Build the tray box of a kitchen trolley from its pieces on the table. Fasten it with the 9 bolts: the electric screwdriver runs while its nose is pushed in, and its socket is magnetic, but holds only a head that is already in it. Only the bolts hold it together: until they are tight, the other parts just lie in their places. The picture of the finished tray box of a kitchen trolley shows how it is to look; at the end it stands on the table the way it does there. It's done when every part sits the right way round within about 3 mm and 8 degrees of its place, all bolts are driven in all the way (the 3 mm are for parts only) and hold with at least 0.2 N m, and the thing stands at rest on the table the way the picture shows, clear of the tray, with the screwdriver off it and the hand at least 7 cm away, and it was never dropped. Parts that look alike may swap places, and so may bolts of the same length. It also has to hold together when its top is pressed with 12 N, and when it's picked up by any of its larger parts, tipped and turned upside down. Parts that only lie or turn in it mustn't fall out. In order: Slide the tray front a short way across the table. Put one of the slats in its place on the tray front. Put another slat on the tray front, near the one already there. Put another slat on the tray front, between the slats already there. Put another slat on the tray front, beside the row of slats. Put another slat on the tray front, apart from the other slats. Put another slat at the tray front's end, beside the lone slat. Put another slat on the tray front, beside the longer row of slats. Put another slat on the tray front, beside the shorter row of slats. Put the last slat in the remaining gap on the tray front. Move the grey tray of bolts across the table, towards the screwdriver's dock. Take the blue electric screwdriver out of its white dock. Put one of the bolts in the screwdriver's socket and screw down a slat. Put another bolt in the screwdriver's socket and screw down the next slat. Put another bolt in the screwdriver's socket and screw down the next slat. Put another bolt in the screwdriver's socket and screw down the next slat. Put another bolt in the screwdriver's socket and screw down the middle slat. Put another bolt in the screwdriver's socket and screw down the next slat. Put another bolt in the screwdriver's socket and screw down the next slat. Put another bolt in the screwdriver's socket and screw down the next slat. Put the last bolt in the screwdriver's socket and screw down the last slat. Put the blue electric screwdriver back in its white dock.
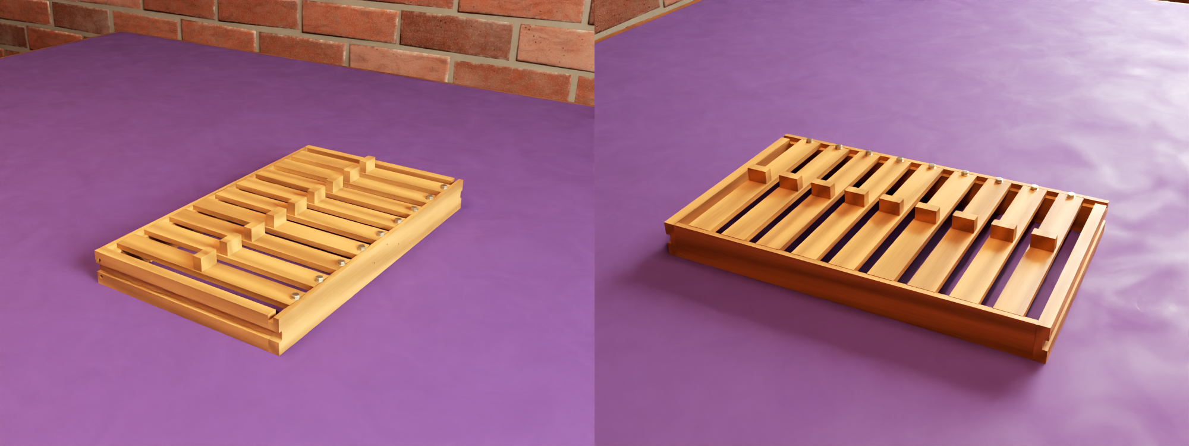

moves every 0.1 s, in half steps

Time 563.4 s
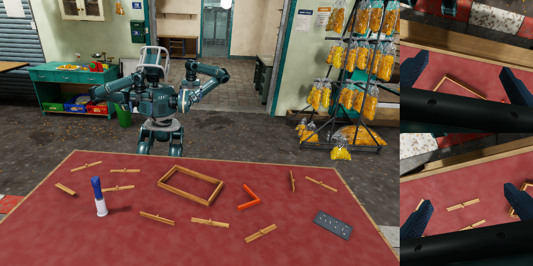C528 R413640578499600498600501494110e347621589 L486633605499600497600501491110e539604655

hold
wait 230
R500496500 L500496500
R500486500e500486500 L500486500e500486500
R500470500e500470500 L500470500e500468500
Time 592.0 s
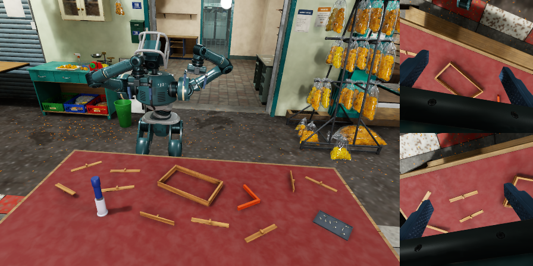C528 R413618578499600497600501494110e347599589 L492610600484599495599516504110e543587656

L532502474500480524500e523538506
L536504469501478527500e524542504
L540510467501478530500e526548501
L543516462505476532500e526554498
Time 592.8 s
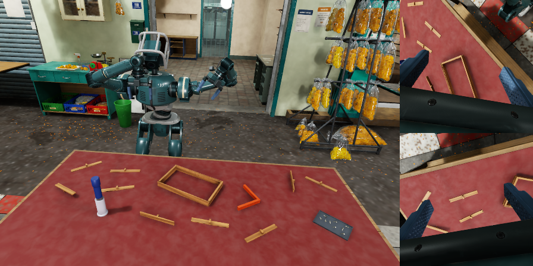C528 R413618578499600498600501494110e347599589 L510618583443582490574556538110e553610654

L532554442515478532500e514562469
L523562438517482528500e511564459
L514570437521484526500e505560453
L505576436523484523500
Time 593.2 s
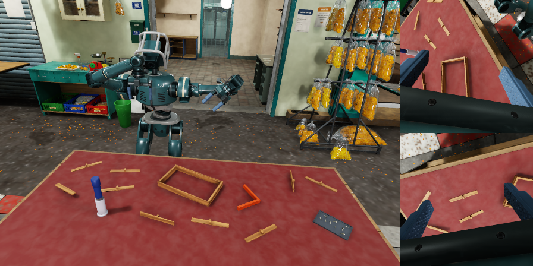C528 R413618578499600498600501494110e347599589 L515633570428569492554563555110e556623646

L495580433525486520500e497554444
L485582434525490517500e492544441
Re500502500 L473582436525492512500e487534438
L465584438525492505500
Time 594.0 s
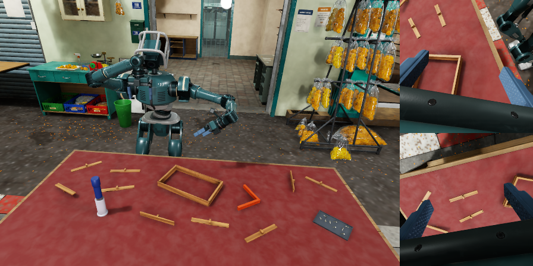C528 R413618578499600497600501494110e347599589 L501668545423563509542541581110e548637618

L462566460518498484500e468496440
L467558463516498480500e467490441
L473552465513498477500e465486445
L479546467511498476500e464482449
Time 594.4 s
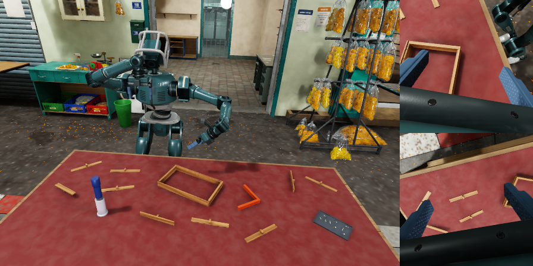C528 R413618578499600498600501494110e347599589 L495680537433572516547524585110e541636605

L486538471510498475500e465478455
Re503506502 L493532471506498473500e468478461
L499524473504498473500e470474465
L502518475502498475500
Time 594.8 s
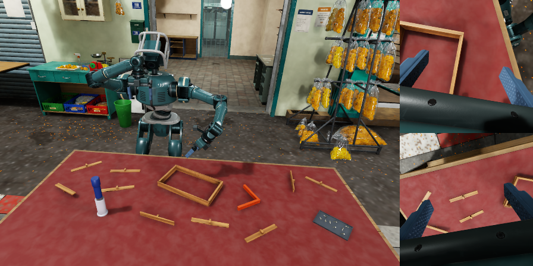C528 R413618578499600498600501494110e347599589 L494686531448583519549511587110e534631596

L506510477500498478500e474474475
Re501502498 L509510480499498480500
L511506481500498483500e480478484
Re503508502 L510506485500498486500
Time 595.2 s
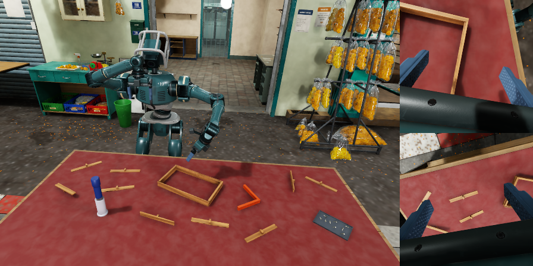C528 R413618578499600498600501494110e346599589 L496688527459589519549504587110e529627591

L507496486498498489500e485478490
L506502495500498490500
L503494492
hold
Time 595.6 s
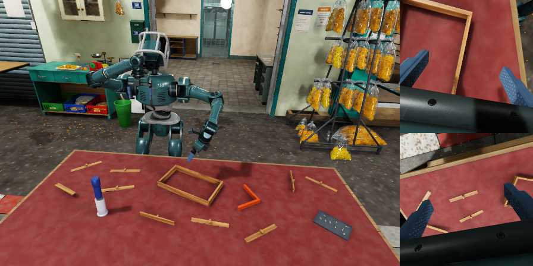C528 R413618578499600497600501494110e347599589 L497687525464592518548502588110e526624590

hold
hold
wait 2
L502504501500500500460
L500512500500500500460
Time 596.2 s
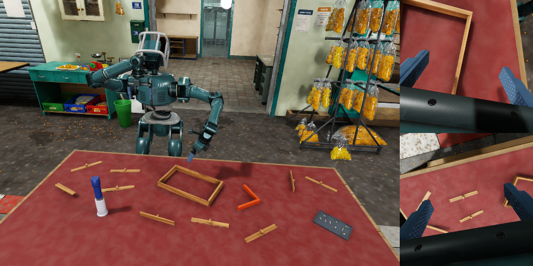C528 R413618578499600498600501494110e347600589 L497688525464592518548502588105e526625590

L500524500500500500460
L500538500500502500460
L499550502501502498460
L500556500499500497460
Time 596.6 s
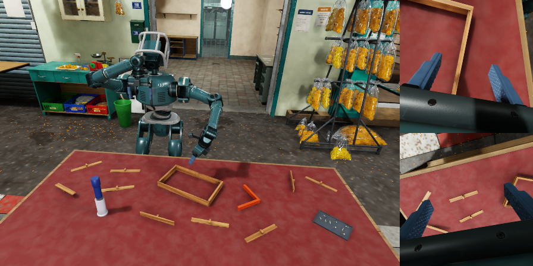C528 R413618578499600498600501494110e347600589 L497695525464592518549501587069e525628589

L500552500498500499461
L502538501
L500522500
L501510498
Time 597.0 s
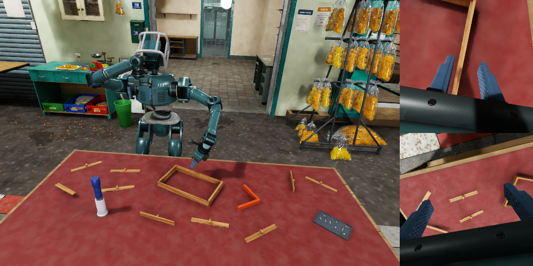C528 R413618578499600498600501494110e347600589 L497704525465592518549502587033e525632588

hold
hold
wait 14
L497502501
L494508501
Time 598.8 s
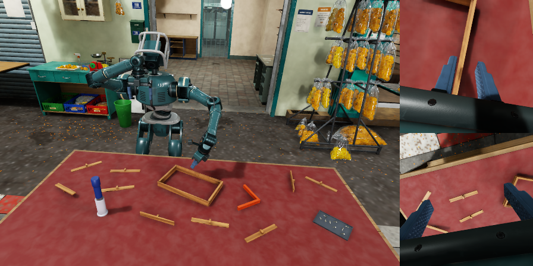C528 R413618578499600498600501494110e347600589 L497704525465592518548502587030e524632588

L489520502
L483532503
L482540505499500502500
L485540504
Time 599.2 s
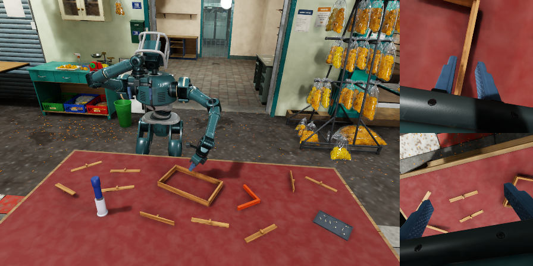C528 R413618578499600498600501494110e347600589 L494710526465592517549502587030e523635587

L491536503
L494530501e492510494
L497522501
L500514500
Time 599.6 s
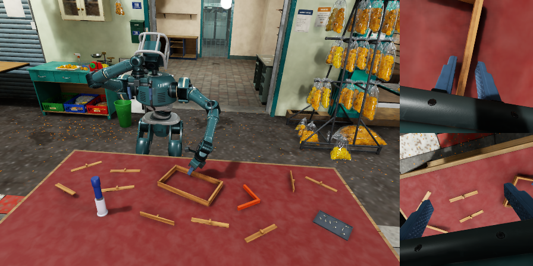C528 R413618578499600498600501494110e347600589 L493717526464592517549503587030e522638587

L500508500
L500504500
hold
L500500500500498500470
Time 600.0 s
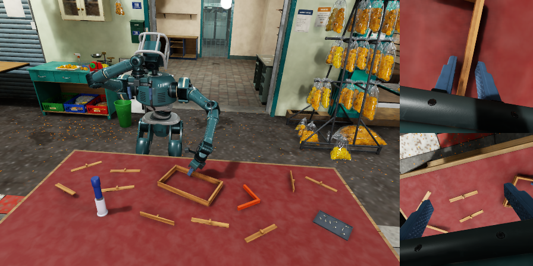C528 R413618578499600498600501494110e347600589 L493718526464592517549503587030e522639586

hold
hold
hold
hold
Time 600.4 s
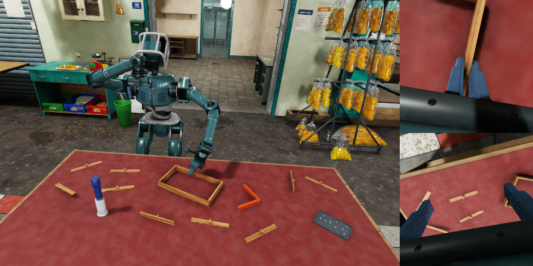C528 R413618578499600498600501494110e347600589 L493718526464592517548503588009e522639586

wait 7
L502500501
L502500504
L503500509
L502500518
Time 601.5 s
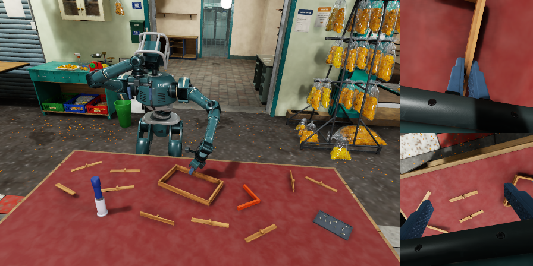C528 R413618578499600498600501494110e347600589 L493718528464592517548503588009e523638587

L502500526
L504498534
L503498538
L502498540
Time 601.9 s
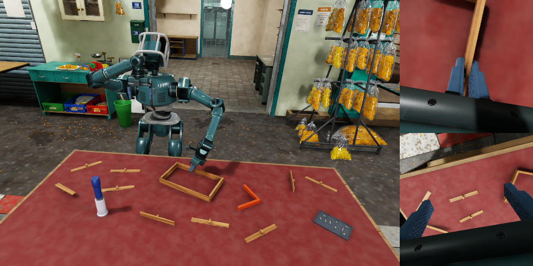C528 R413618578499600498600501494110e347600589 L494718535464592517548502588009e529636592

L503498538
L502498533
L500500524
L499500516
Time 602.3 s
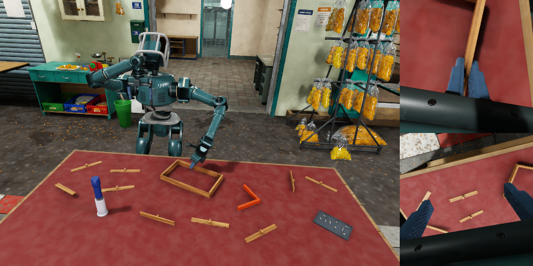C528 R413618578499600498600501494110e347600589 L494718541464592517548502588008e534635597

L500500510
hold
hold
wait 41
L502498501500500500522
